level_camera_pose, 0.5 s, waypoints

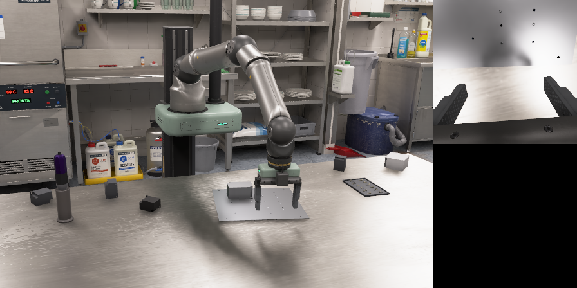R 182 533 1177, 0 100 3, 99 0 15, 100. Base. Camera 595, 0 29 96, 100 -2 0
R546633544500600503599500515100 B500500500

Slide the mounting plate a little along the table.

R546633543500600499600500510100
